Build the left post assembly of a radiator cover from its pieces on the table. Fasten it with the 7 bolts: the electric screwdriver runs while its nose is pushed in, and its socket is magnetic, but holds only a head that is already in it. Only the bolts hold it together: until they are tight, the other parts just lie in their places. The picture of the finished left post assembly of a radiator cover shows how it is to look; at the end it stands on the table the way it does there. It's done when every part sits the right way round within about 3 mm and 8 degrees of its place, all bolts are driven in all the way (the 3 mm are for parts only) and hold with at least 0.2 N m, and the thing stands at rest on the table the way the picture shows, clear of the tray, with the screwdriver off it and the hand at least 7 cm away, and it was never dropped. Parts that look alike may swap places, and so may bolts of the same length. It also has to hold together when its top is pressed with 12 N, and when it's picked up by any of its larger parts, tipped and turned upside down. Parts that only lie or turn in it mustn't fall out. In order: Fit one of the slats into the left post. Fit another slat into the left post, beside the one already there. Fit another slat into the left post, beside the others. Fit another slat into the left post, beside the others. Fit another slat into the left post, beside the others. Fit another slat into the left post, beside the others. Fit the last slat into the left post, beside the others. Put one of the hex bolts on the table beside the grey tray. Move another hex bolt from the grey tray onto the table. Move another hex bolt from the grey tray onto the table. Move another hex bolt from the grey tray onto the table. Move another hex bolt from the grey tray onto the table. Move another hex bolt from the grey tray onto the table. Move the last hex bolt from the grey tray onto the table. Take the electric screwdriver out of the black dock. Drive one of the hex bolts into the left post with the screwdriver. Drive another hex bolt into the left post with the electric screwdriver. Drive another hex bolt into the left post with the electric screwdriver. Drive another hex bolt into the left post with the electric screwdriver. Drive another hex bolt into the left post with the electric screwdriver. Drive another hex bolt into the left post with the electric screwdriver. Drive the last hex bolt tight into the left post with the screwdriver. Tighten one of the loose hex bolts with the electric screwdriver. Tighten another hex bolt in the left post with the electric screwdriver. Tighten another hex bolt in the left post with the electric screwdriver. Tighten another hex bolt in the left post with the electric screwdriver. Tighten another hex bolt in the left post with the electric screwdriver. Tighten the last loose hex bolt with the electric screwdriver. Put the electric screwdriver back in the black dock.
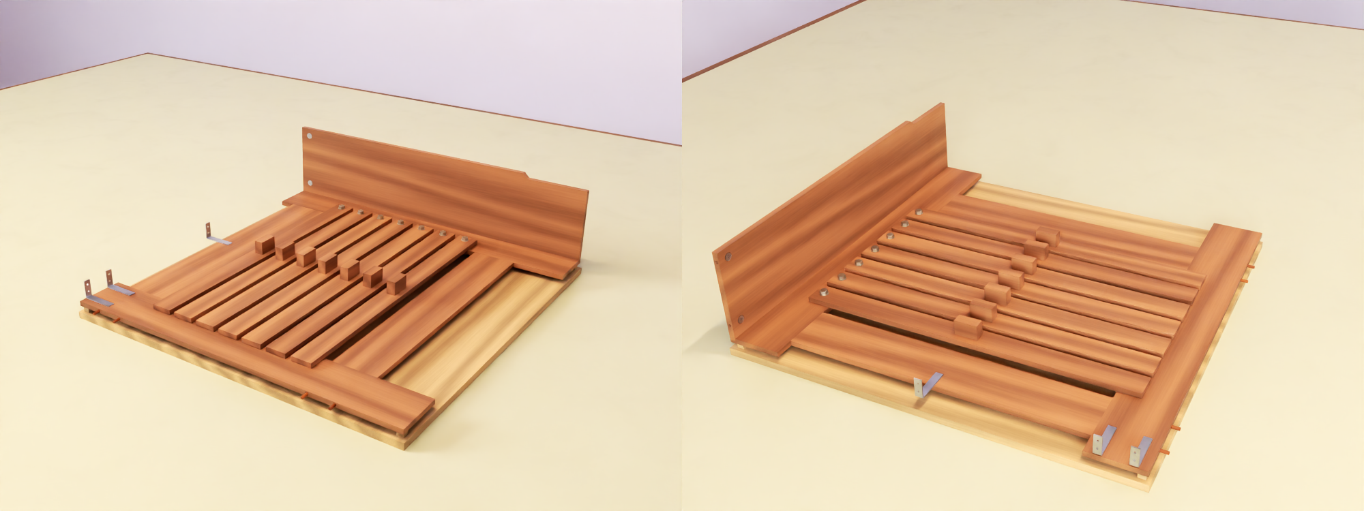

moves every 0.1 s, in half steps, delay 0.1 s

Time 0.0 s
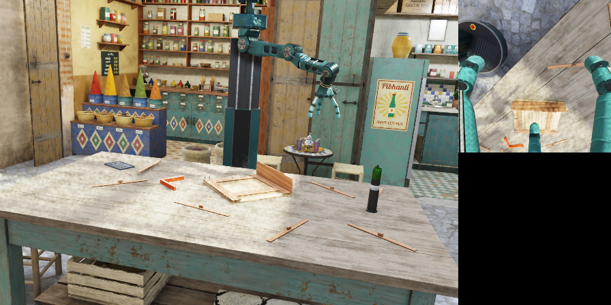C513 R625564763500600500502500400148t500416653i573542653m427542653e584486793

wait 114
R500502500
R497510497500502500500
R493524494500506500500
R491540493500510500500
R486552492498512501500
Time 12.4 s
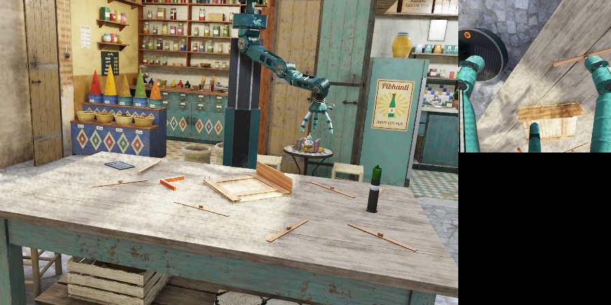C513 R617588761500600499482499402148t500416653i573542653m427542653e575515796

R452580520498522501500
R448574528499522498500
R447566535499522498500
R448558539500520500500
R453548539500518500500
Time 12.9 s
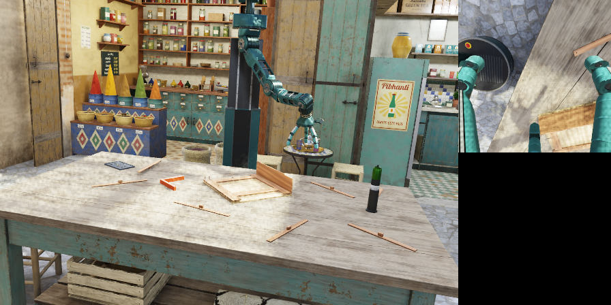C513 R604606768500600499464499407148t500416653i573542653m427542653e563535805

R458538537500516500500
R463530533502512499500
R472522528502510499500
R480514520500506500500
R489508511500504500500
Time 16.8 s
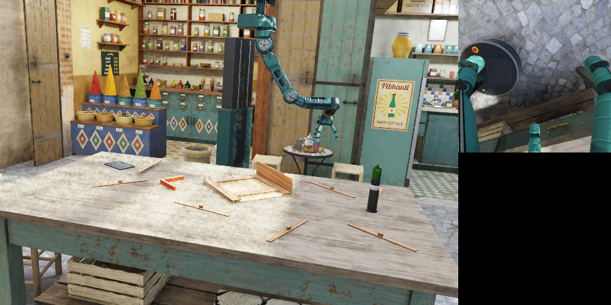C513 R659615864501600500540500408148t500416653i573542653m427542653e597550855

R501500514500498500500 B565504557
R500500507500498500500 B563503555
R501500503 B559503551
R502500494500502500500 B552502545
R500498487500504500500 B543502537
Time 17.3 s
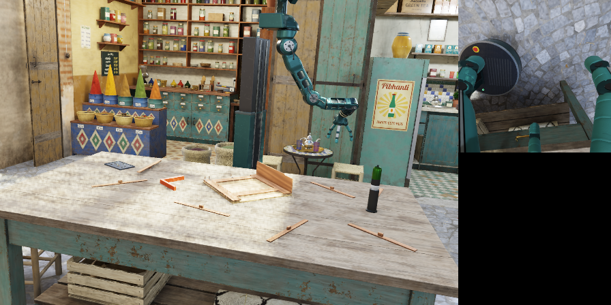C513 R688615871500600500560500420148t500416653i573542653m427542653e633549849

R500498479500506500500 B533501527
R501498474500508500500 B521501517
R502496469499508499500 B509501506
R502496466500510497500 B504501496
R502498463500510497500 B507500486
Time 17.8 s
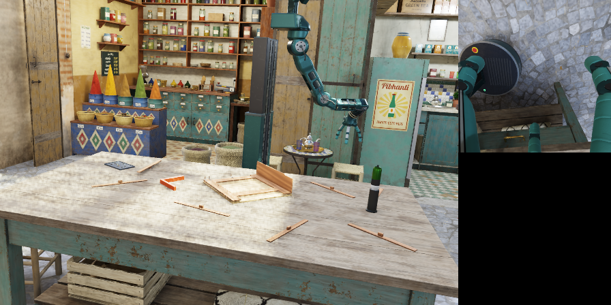C513 R698615865501600500559500419148t500416653i573542653m427542653e642550844

R503500462500510500500 B513500477
R507502460500508503500 B519500468
R510504461501508501500 B524500459
R508502462500508500500 B529499449
R499500466500508500500 B533499442
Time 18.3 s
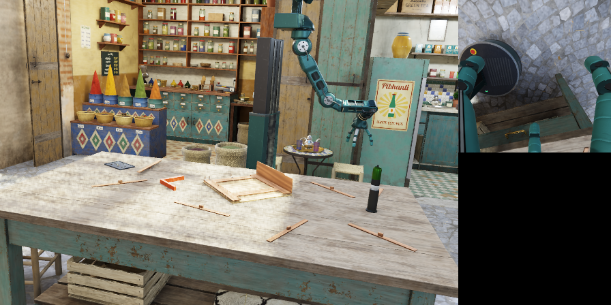C513 R707615840501600501544500410148t500416653i573542653m427542653e648550832

R495498469500508500500 B538498436
R496500473500506500500 B541498431
R499500474500506500500 B544497425
R498502478500506500500 B546497421
R496500480 B549496418
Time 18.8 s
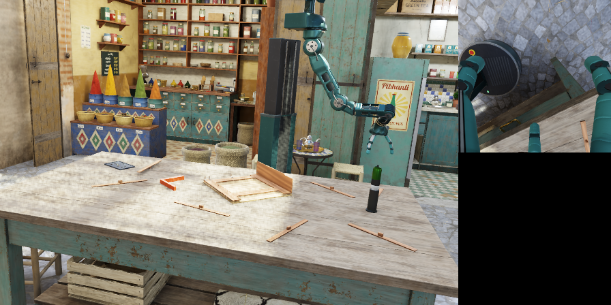C513 R717615790501600500514500401148t500416653i573542653m427542653e658550802

R494500487500504500500 B549496417
R495498490 B550496417
R495500497 B550496418
B549496419
R500500502 B547496421
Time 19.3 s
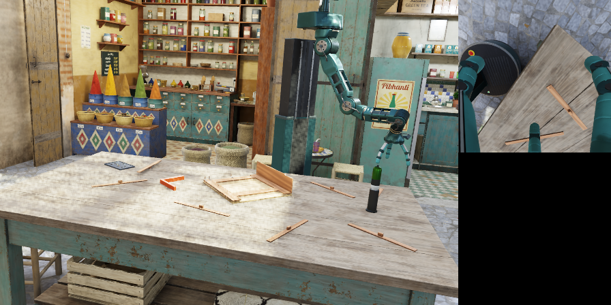C513 R713615729501600500477500403148t500416653i573542653m427542653e661550758

R502498504500498500500 B545496426
R504498510500496500500 B543497431
R509498514500496500500 B539497437
R512500515500496500500 B535497443
R515498516498494500500 B531498450
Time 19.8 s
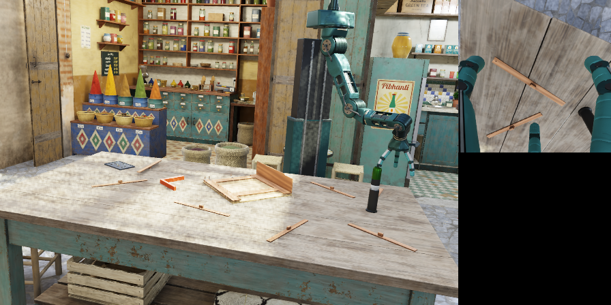C513 R699615689500600500456500410148t500416653i573542653m427542653e656550729

R518498517498494500500 B526498460
R521500520500494500500 B521498467
R524500518500492500500 B516499475
R524498518500492500500 B510499484
R526498521500492500500 B505499492
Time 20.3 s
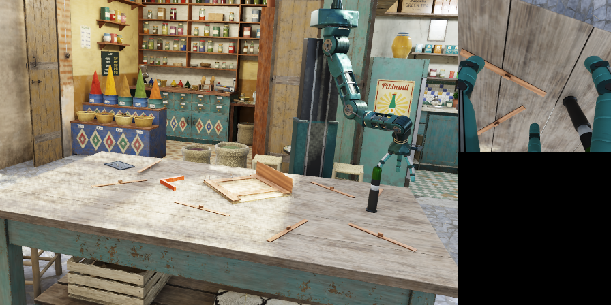C513 R695615675500600500452500413148t500416653i573542653m427542653e654550717

R526498521499492498500
R520498517
R512500511500498500500
R506500504500498500500
R502500499
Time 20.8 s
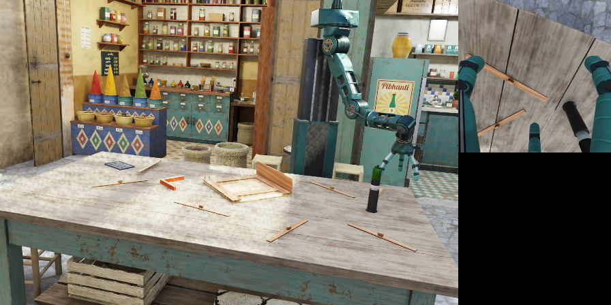C513 R699615678501600499455500411148t500416653i573542653m427542653e655550718

hold
hold
R501500502
hold
R500500500 B500500500
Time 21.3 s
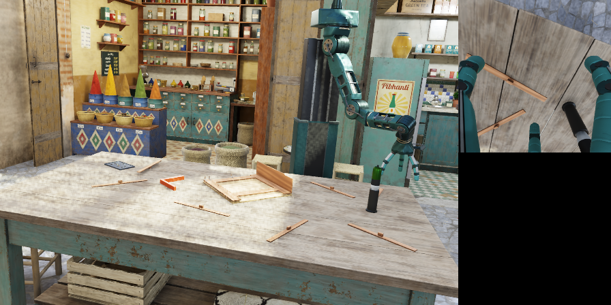C513 R699615678501600499455500411148t500416653i573542653m427542653e655550718

hold
hold
hold
hold
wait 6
R500492500
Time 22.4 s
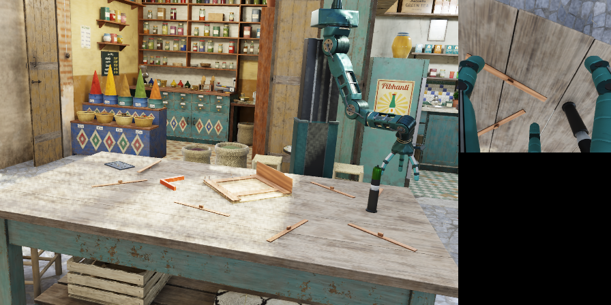C513 R699615678501600499455500411148t500416653i573542653m427542653e655550718

R503474495497500499500
R500476500497496499500
R490506514497484499500
R480540528498474501500t500505500i496498500m504498500
R471564541501468502500t500511500i491495500m509495500
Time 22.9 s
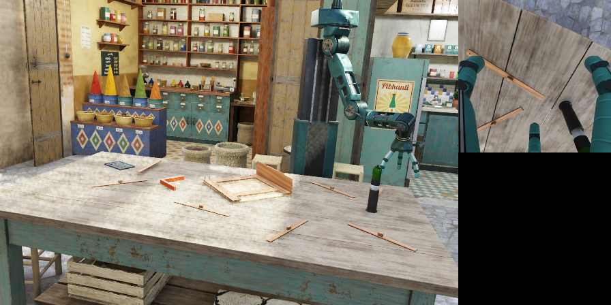C513 R697615680502600498465498406148t500417653i572541653m428541653e654552720

R467574547503466503500t500511500i490494500m510494500
R467570547503466503500t500509500i491495500m509495500
R471560539501468502500t500506500i491495500m509495500
R477552531500474500500t500505500i491495500m509495500
R482546521500482500500t500505500i491495500m509495500
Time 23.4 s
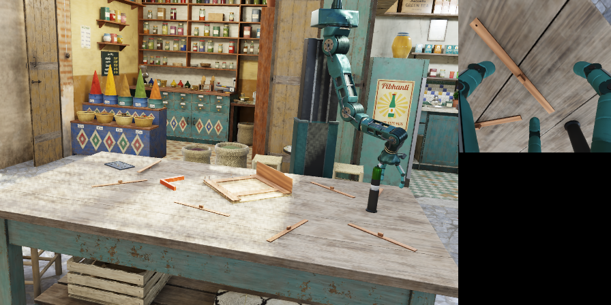C513 R689633691501600499493500400116t500432653i556533653m444533653e652554725

R489536510501490502500t500507500i491495500m509495500
R495524504t500508500i490494500m510494500
R500512500500500500500t500508500i490494500m510494500
Rt500508500i490494500m510494500
Rt500508500i490494500m510494500
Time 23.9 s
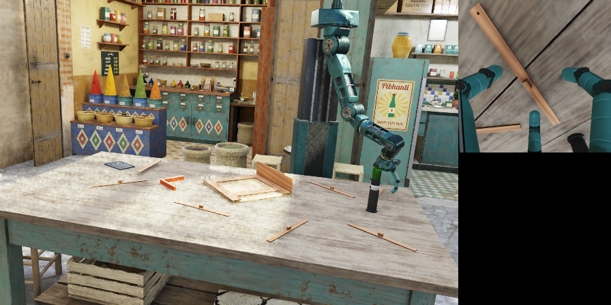C513 R688639693500600500498500400086t500443653i542524653m458524653e653554725

Rt500508500i490494500m510494500
Rt500508500i489494500m511494500
Rt500511500i489494500m511494500
Rt500512500i489494500m511494500
Rt500513500i495497500m505497500
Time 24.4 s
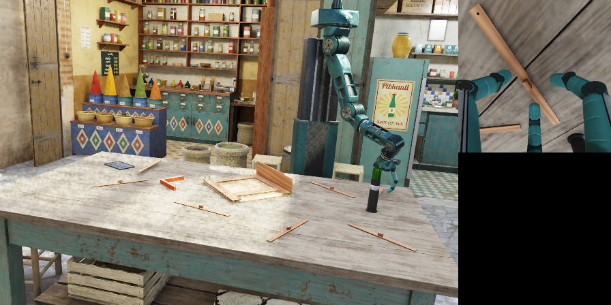C513 R688639693500600500498500400056t500456653i528516653m472516653e653554725

Rt500513499i495497499m505497499
Ri498499499m502499499
Rt500506498i489494496m511494496
Rt500514494i478488489m522488489
Rt500522489i470482480m530482480
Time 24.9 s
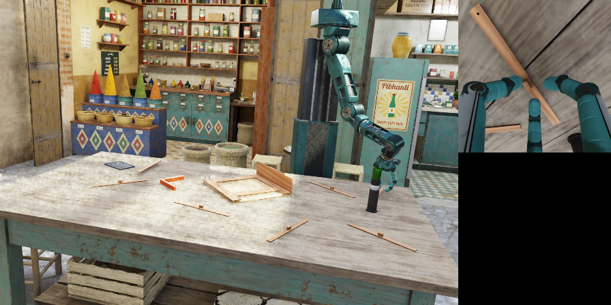C513 R688638693500600500498500400030t500472651i518510651m482510651e653554725

Rt500519491i478487485m522487485
Rt500491506i516509508m484509508
Rt500485509
hold
hold
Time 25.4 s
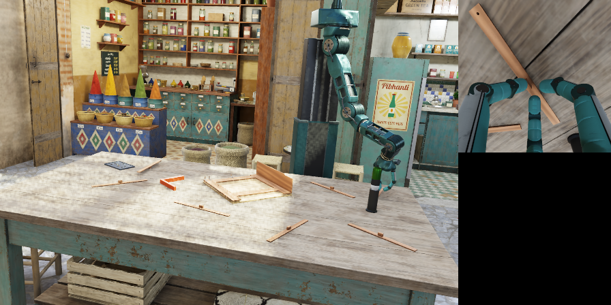C513 R688638693500600500498500400029t500476652i519511651m481511651e653554725

Rt500499500
hold
hold
hold
Rt500500501
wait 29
R499496498
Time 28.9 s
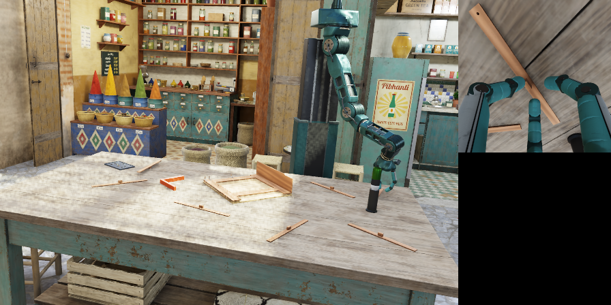C513 R688638693500600500498500400033t500475653i522512652m479512652e653554725

R500482494498504501500
R499466484497512503500t500504500i498499501m502499501
R496454463492526507500t500506500i497498501m503498501
R491446442489538510500t500506500i496498500m504498500
R485442429487548513500t500506500i495497500m505497500
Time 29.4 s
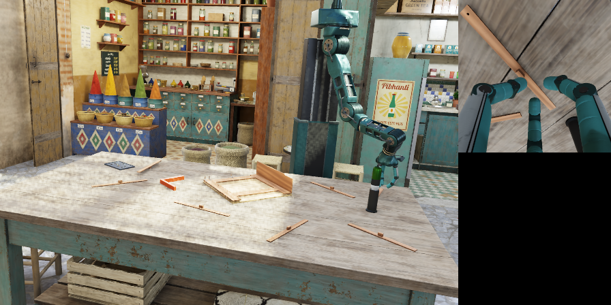C513 R687629685495600495480494402026t500480653i519511653m481511653e651554724

R484440425489554512500t500506500i495497500m505497500
R484440427491556511500t500506500i495497500m505497500
R485440429490558509500t500506500i495497500m505497500
R482440434492558509500t500506500i495497500m505497500
R482440439494558506500t500506500i495497500m505497500
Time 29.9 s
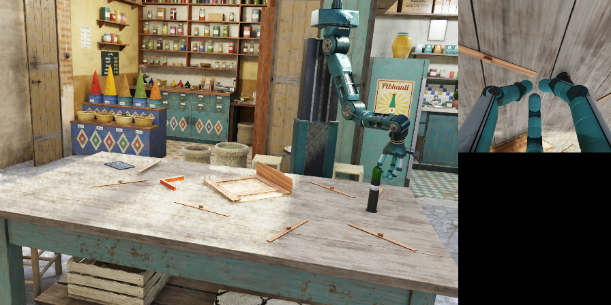C513 R683614667483598492439483423011t500489653i513507653m487507653e651551718

R482440441495558504500t500506499i494497499m505497499
R482440445495558504500i494497499m506497499
R482438445496560501500i495497499m505497499
R481434443497560497500t500505498i494497497m506497497
R475434439496558495500t500516492i482490488m518490488
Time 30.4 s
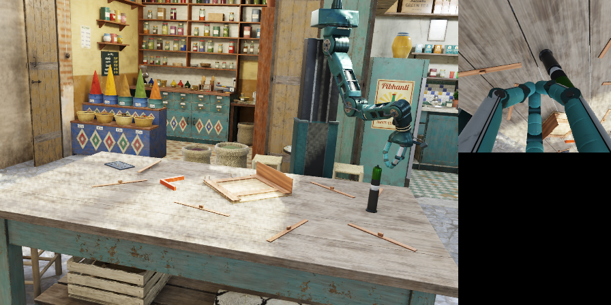C513 R677596650478598501406479472000t500493653i508504653m492504653e650545706

R468438437494558494500t500526483i471483475m529483475
R463438432493556492500t500531477i465480466m535480466
R457440428491552490500
R446444427487546492500m534481468
R439452430483540493500
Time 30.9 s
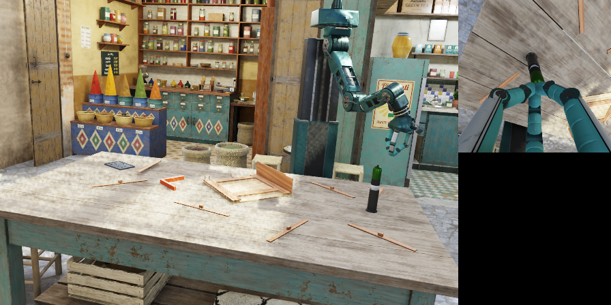C513 R666579632487599503403487522000t500495653i506503652m494503652e644538696

R433458432479532494500
R429462433478526497500
R424468435478524499500
R420472436479522501500
R417474439480520502500
